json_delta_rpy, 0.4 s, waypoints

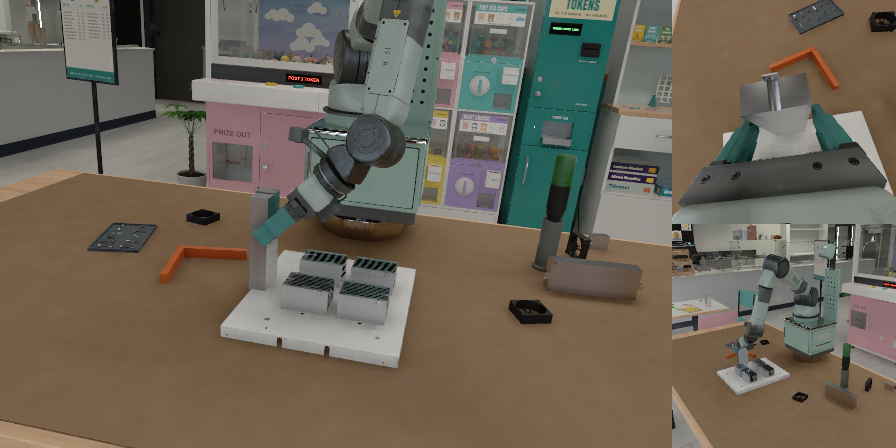R 402 -98 122, -1 -71 -70, -100 2 0, 75. Camera 1210 152 428, -93 -17 -33, -20 98 7

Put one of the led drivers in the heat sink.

{"arm": {"position": {"x": -0.3, "y": 0.0, "z": -14.7}, "rotation": {"roll": 0.1, "pitch": -0.1, "yaw": -0.6}}}
